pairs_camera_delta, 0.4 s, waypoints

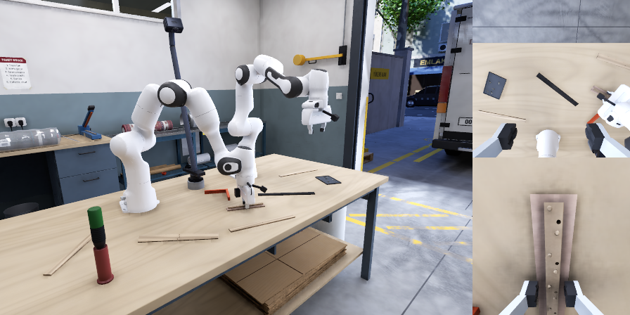R 47 228 1341, 3 97 24, 23 22 -95, 30. L 393 -133 1333, 3 97 24, -76 17 -63, 80. Camera 1316, -3 -97 -23

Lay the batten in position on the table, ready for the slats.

R: rotation rx=-0.1 ry=+0.1 rz=-0.1 grip=-30 | L: position x=+0 y=+0 z=+0
